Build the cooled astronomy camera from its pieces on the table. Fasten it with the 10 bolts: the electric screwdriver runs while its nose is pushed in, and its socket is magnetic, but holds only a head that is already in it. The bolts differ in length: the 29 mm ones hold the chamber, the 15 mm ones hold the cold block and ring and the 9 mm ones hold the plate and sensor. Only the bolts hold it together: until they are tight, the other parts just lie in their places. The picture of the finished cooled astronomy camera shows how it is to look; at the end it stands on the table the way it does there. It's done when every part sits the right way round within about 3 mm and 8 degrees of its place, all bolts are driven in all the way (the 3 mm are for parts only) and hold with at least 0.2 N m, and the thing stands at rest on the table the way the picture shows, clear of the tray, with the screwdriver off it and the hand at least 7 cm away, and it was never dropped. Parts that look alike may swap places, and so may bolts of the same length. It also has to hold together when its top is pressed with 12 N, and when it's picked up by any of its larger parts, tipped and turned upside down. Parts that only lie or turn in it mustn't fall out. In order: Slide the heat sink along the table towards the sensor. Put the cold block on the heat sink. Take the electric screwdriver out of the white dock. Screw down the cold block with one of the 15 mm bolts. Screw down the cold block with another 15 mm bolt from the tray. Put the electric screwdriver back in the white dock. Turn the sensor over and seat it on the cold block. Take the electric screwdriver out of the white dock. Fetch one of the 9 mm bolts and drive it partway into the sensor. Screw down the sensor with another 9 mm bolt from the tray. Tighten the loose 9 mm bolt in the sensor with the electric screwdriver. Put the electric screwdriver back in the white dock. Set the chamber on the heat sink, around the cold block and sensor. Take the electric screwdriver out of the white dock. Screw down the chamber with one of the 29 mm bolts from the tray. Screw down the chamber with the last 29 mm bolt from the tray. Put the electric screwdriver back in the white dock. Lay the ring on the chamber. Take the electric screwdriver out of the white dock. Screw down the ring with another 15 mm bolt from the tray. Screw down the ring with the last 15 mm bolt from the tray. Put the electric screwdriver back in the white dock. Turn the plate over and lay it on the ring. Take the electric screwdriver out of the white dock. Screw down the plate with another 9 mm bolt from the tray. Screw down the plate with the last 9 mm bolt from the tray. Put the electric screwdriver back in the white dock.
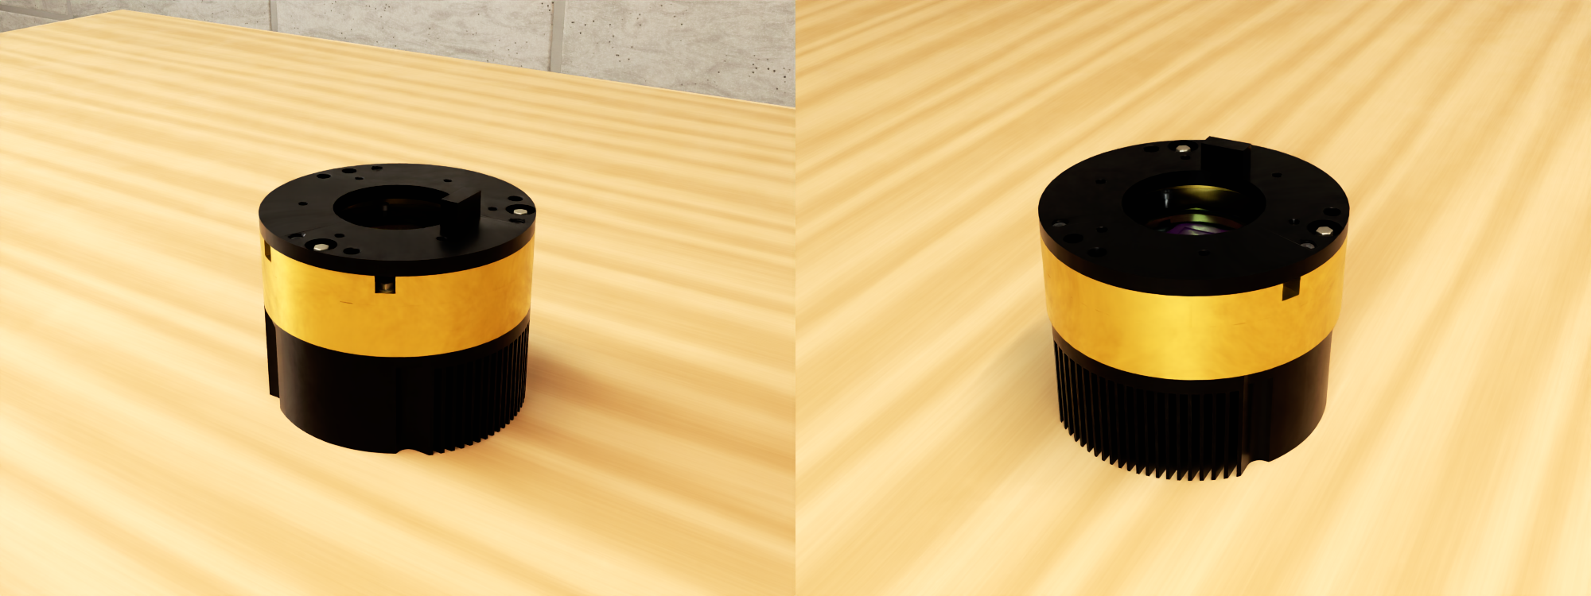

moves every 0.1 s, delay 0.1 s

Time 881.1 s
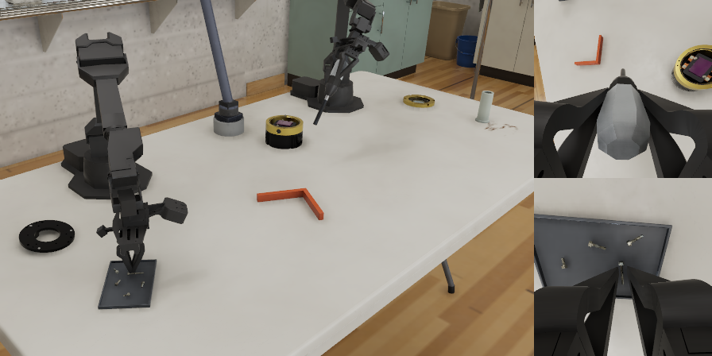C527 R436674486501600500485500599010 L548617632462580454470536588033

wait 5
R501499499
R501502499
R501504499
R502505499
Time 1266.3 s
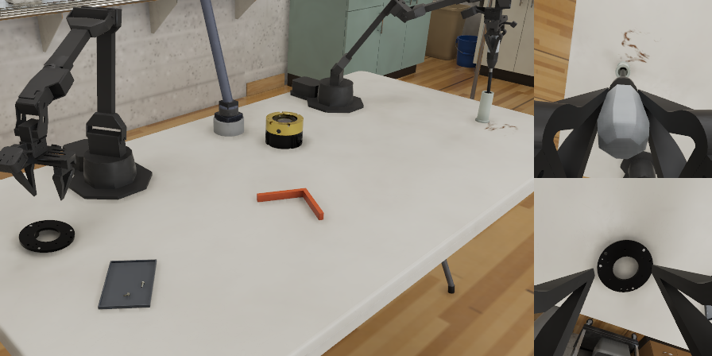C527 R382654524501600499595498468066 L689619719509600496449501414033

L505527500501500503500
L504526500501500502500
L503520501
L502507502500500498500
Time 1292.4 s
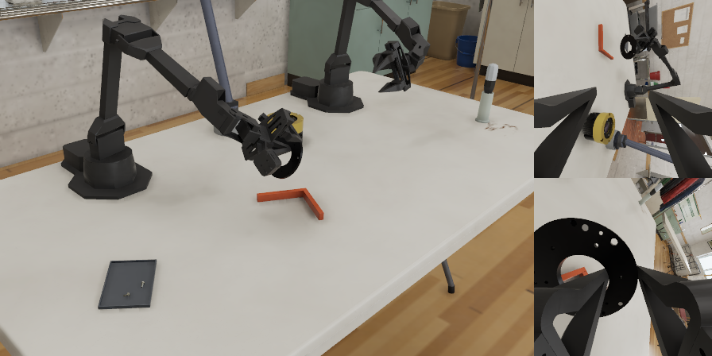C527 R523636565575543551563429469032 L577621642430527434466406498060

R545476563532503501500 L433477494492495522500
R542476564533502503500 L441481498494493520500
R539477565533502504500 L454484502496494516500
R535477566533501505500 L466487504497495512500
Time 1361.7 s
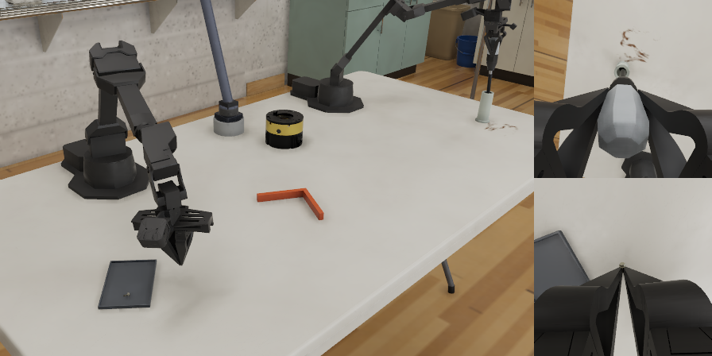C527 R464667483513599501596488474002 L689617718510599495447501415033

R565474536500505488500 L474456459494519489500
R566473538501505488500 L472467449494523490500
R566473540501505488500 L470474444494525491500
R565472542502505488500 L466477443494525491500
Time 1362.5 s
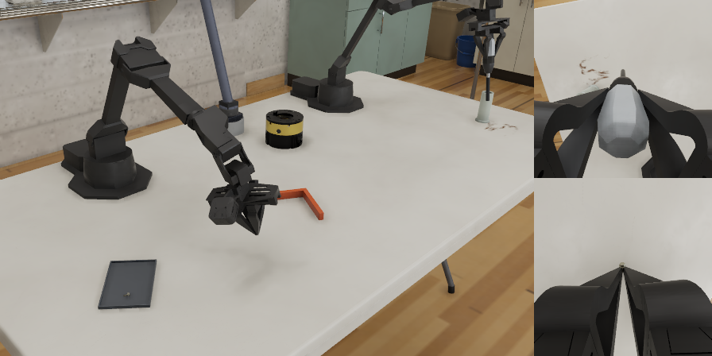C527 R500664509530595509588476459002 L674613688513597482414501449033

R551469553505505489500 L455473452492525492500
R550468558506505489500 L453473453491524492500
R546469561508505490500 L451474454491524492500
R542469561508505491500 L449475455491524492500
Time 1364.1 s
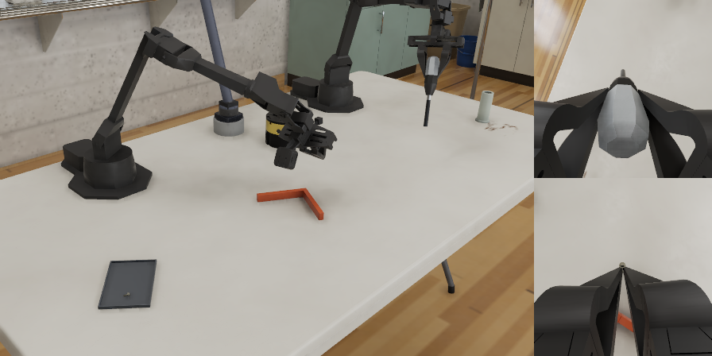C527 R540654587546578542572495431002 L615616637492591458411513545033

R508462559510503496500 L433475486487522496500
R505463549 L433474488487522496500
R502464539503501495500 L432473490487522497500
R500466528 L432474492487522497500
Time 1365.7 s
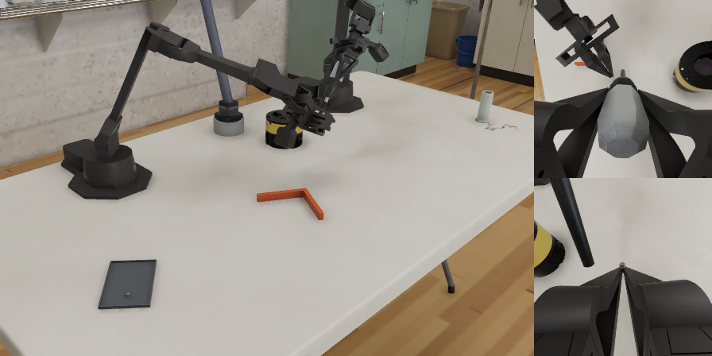C527 R541649610546574550570505428002 L547617631462581455470535589033

hold
hold
hold
hold
hold
hold
hold
hold
hold
hold
hold
L497474504
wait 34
R499476503
R495477507
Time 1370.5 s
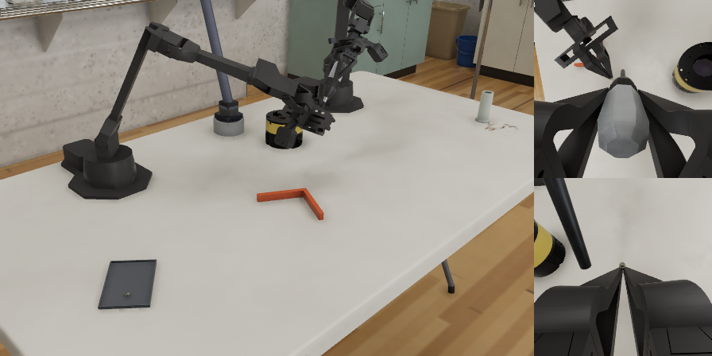C527 R541649610546574550570505428002 L547617631462581455470535589033

R489477511
R484478516
R482479517
R485479514
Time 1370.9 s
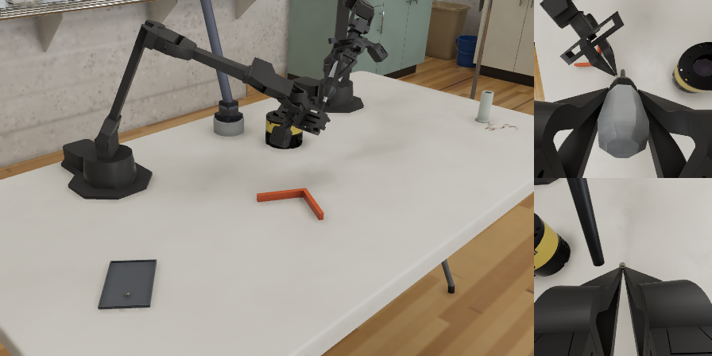C527 R537649613546574549569505428002 L547617631462581455470535589033

R489479510
hold
hold
R500477502
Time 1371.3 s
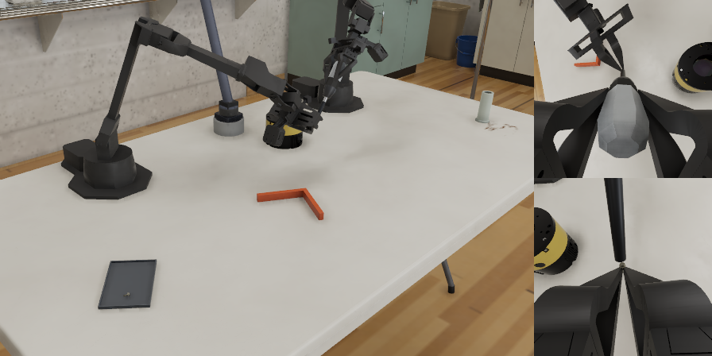C527 R533650616546574549569505428002 L547617631462581455470535589033

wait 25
R502476501
R502473500
R503470499
R503469499
hold
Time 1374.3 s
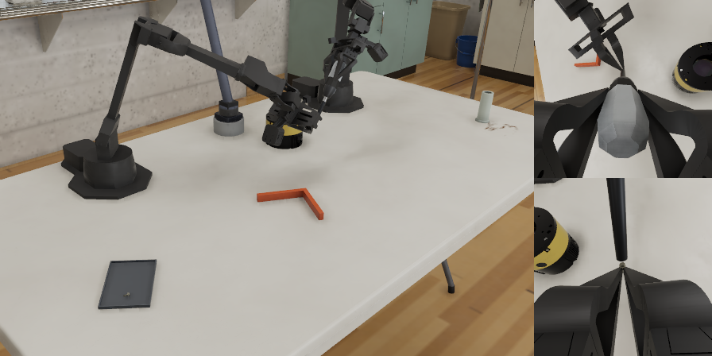C527 R533650616546574549569505428002 L547617631462580455470536589033

hold
hold
hold
hold
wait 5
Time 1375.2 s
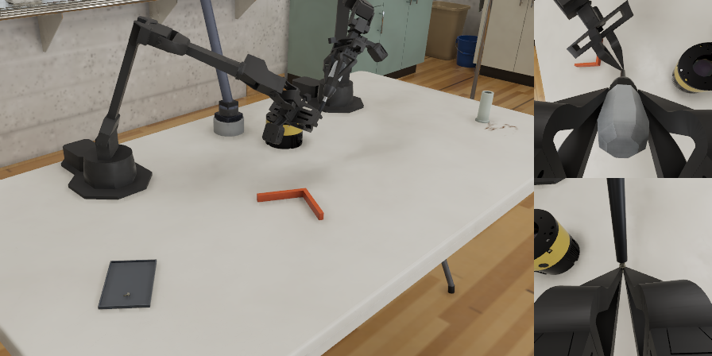C527 R533649616546574549569505428002 L547617631462580455470536589033

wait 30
R502474499
R502473499501500495500
hold
hold
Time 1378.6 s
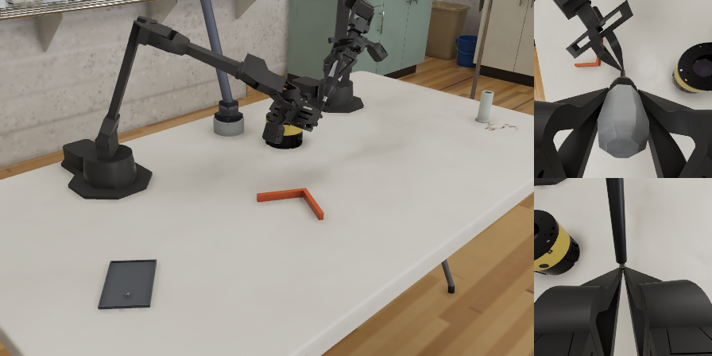C527 R533648616546574550570505428002 L547617631462580455470536589033

hold
hold
hold
hold
R503473499
hold
hold
R503473499
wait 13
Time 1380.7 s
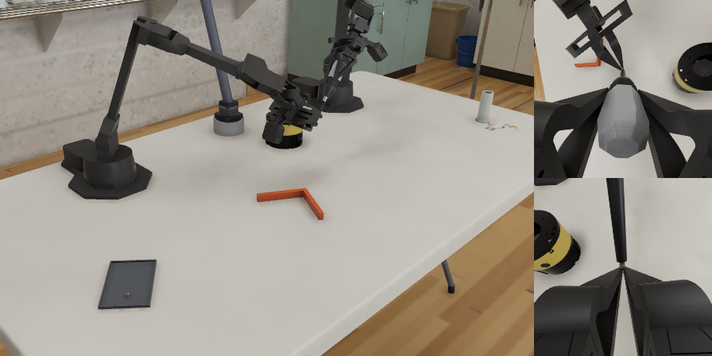C527 R533648615546574550570505429002 L547617631461580455470536589033

R503472501
R503470504
R503469504
hold
R503471504 L498476503498492506500
L499476503503481512500
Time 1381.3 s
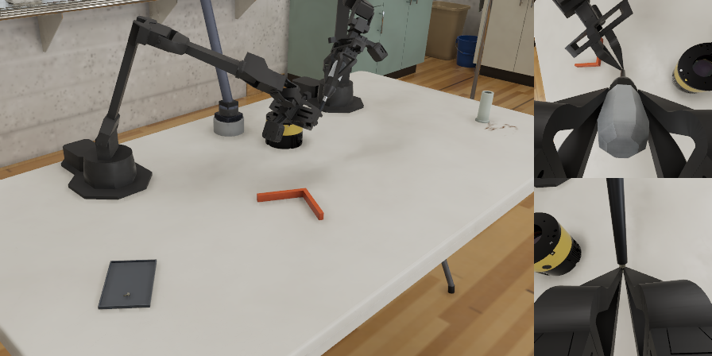C527 R533647616546574550569506428002 L547617631461580455470536588033

L498476503508472518500
L498476503510467521500
L498476503511466521500
L499477503511465522500
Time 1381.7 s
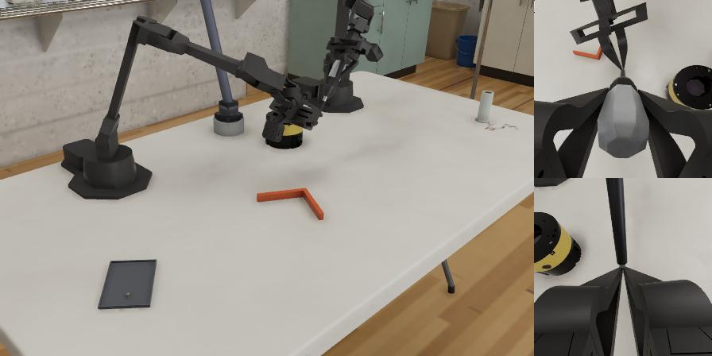C527 R533647616545574549569505428002 L547617631461580454444519581033

L499477503511465522500
L499477503512465522500
L499477503512465521500
L499477503512466521500
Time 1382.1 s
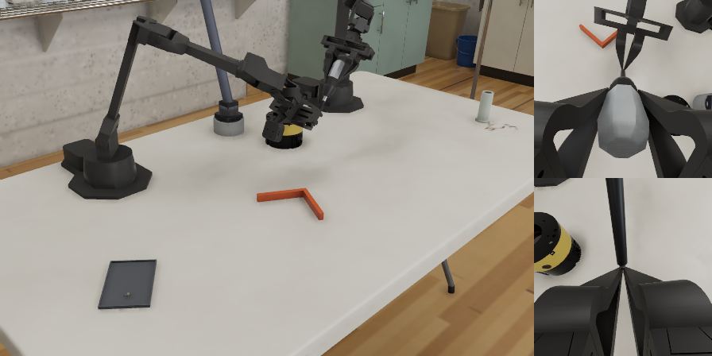C527 R533647616546574549569505428002 L546617631461580454416489553033

L499477503508473516500
L499477502502484510500
hold
hold
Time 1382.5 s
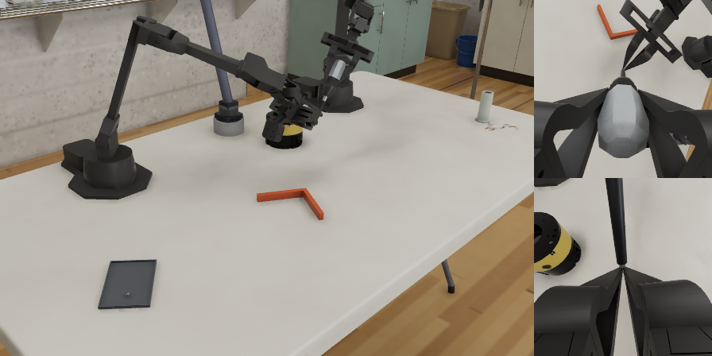C527 R533647616546574549569505428002 L547617631461580454408467520033

hold
hold
hold
L499477502
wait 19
R503472503
R503471503 L499478502493503499500
L499478502488513493500
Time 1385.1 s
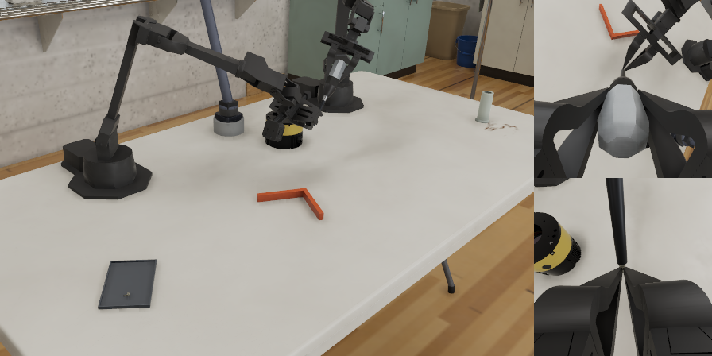C527 R533647616546574549569505428002 L547616631461580454408466518033

L499478502483523487500
L500478502479531482500
L500478503478533480500
L500478503478534480500
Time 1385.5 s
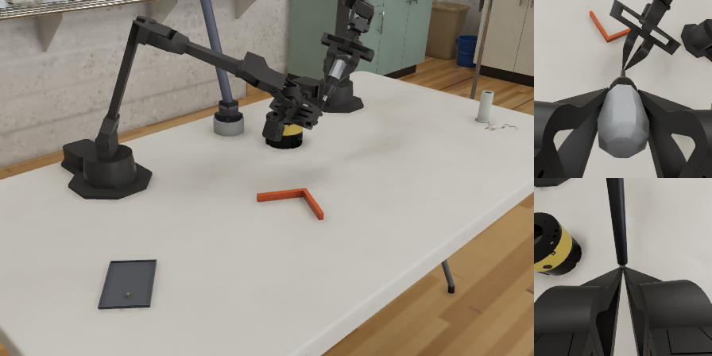C527 R533647616545574549569505428002 L547616631461580454411480540033

L500478503478534480500
L500478503477535480500
L500478504477535480500
L500478504477534480500
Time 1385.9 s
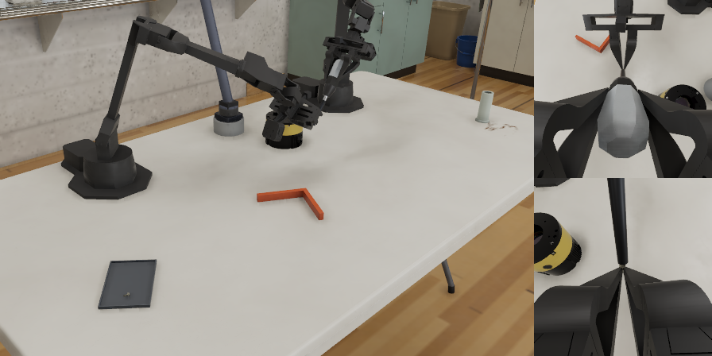C527 R533647616545574550569505428002 L547616631461580454433509573033

L500478504479531482500
L500478504484521488500
hold
hold
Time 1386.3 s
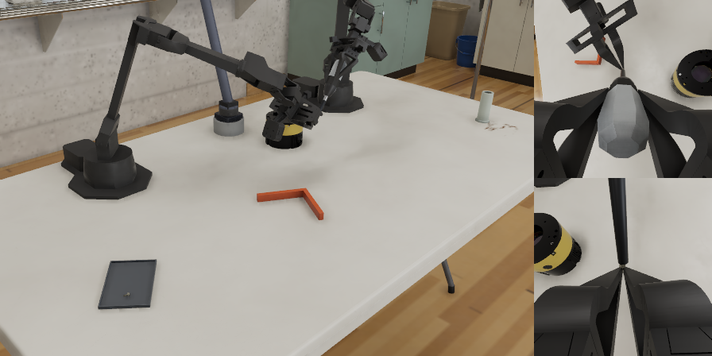C527 R533647616545574550569505428002 L547616631461580454467534588033

hold
hold
hold
hold
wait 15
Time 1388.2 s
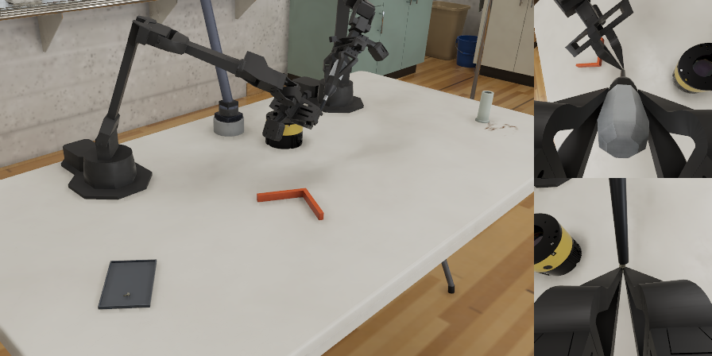C527 R533646616546574550570505428002 L547616632461580454470536588033

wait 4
R503477501
R503485499
R503490498 L499479503497495503500
R503491498 L498479503502485510500
L498479503508475516500
L497479502511469520500
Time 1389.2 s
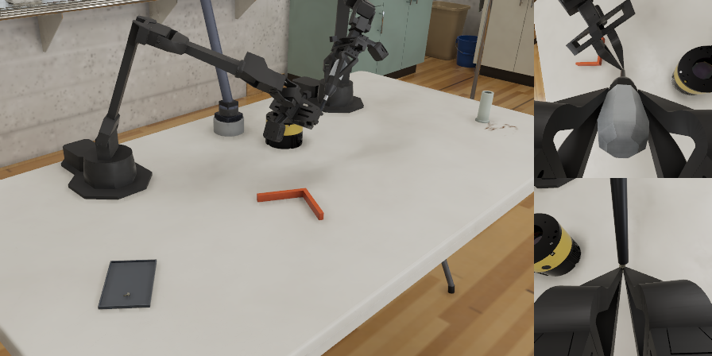C527 R534647616547573550570504429002 L547616632461580454464533587033

L497479502512466521500
L497479502512466521500
L497479502512466521500
L497479502512466521500
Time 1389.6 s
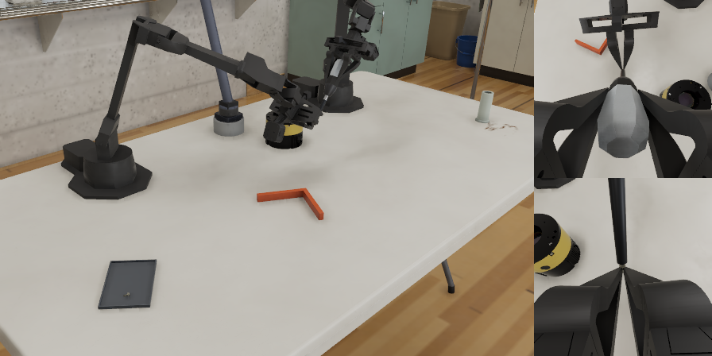C527 R534647616547572550570504429002 L547616632461580454430507571033

L498479502512465521500
L498479502512465521500
L498479502509471518500
L498479502504481512500
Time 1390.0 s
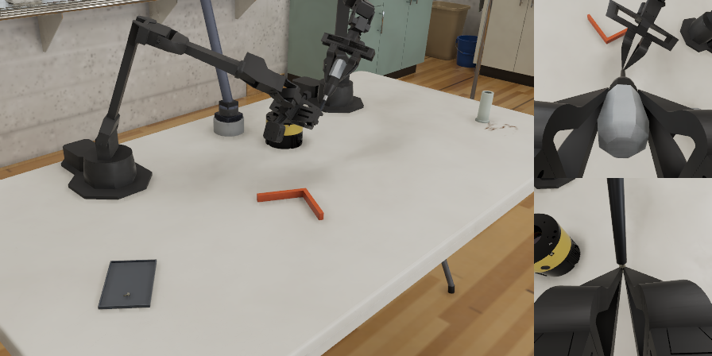C527 R534647616547572550570504429002 L547616632462580454410477536033

hold
hold
hold
hold
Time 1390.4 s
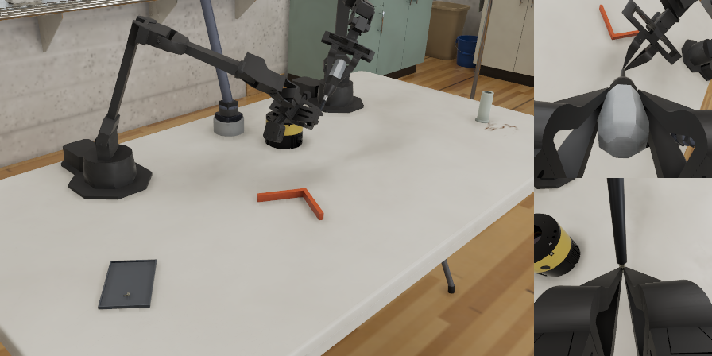C527 R534647616547572550570504429002 L547616632462580454408466518033

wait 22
R503489499
R504489501
R505489502 L499479502493505498500
L498479502487515492500
L498479502482525486500
L499479502479532482500
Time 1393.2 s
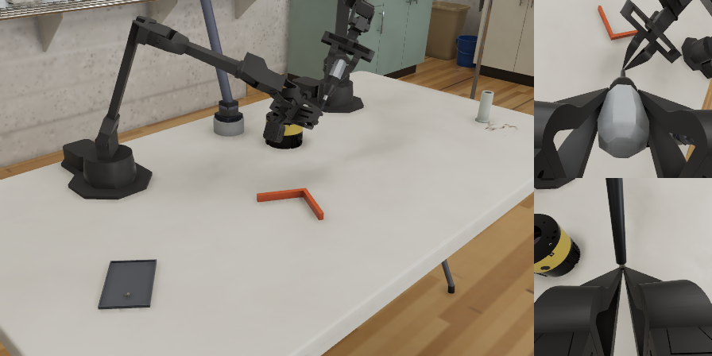C527 R534647616547572550570504428002 L547616632462580454408470524033

L499479502478534480500
L499479502478534480500
L499479502478534480500
L500479503478534480500
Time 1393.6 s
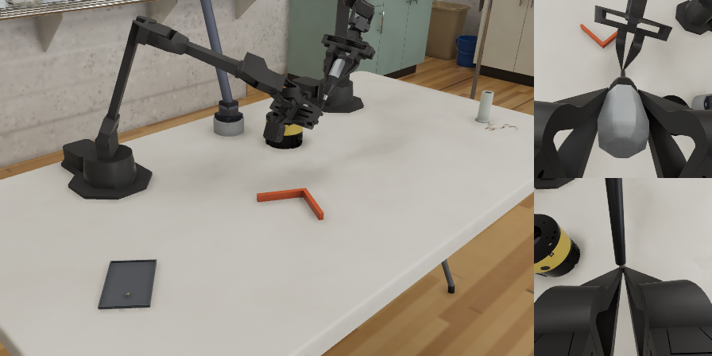C527 R534647616547573550570504428002 L547616632461580454420496560033

L500479503478534480500
L501479503478534480500
L501479504480529483500
L501480504485519489500
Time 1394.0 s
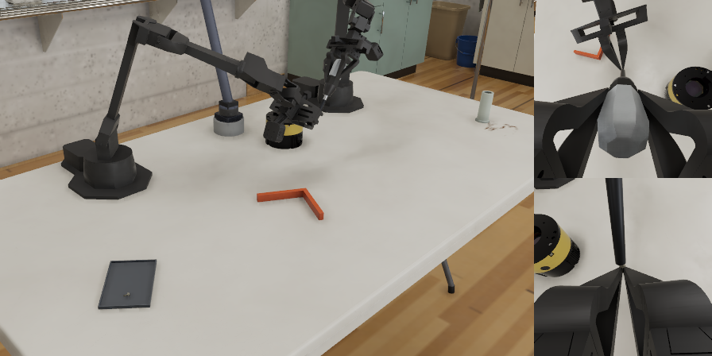C527 R534647616547572550570504428002 L547616632461580454452525584033

hold
hold
L499478503
hold
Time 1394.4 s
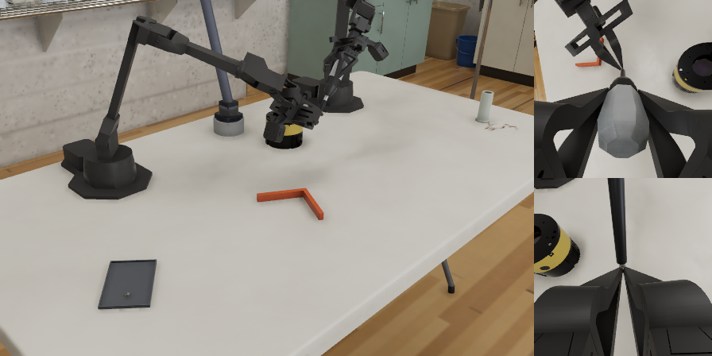C527 R534647616547573550570504429002 L547616632461580454470536588033

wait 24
R505490502
hold
R506490503 L498478503498493505500
L498478503503483511500
L497478502508473517500
L497478502511468520500
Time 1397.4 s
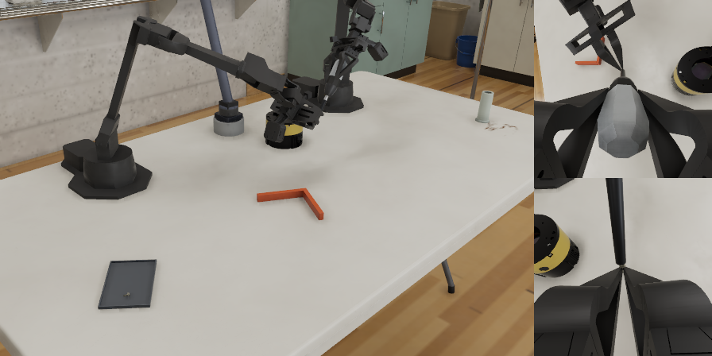C527 R534647616547573550570504428002 L547616632461580454463532587033

L497478502512466521500
L497478502512466521500
L497478502512466521500
L497479502512466521500
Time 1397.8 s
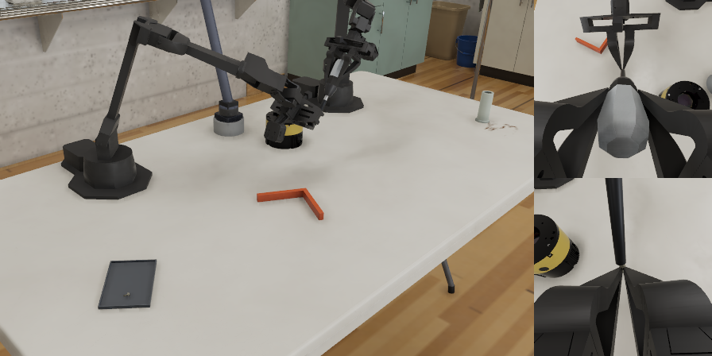C527 R534647616547573550570504428002 L547616632461580454428505569033

L497479502512466521500
L497479502512466521500
L497480502508473517500
L497480502503483511500
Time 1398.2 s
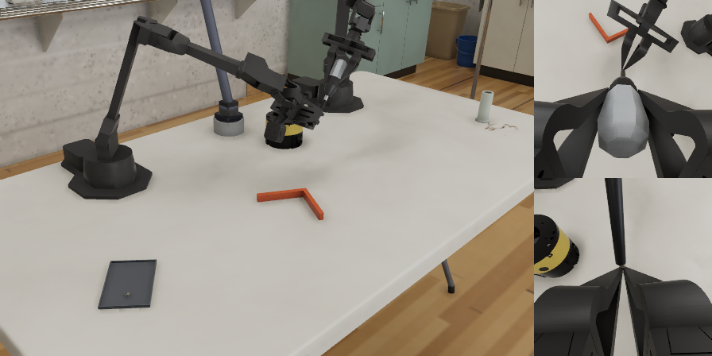C527 R534647616547573550570504428002 L547616632462580454409476534033

hold
L497480502496498502500
hold
hold
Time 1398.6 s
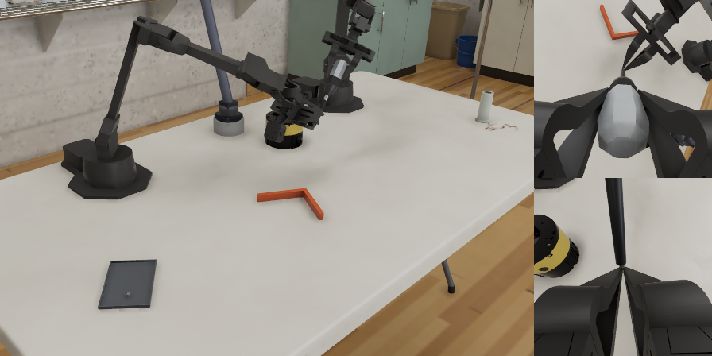C527 R534647616547573550570504428002 L547616632462580454408466518033

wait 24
R501486500
R497481498
R496479497
hold
hold
hold
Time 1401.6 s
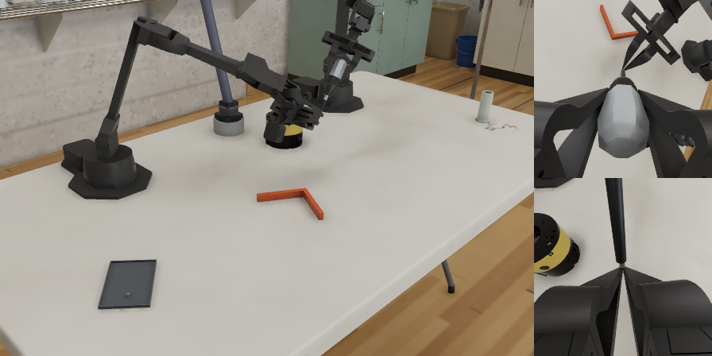C527 R534647616546573550570505428002 L547616632462580454408466518033

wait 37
R502480501
R503482502
R504482502
hold
hold
hold
hold
hold
hold
hold
hold
hold
hold
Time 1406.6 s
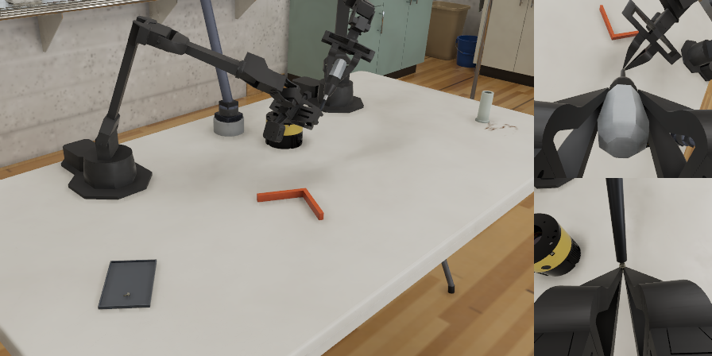C527 R533647616546573550570505429002 L547616632461580454408466518033

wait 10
R504481502
R504477503
R504473504
R504474504
L498481502494503499500
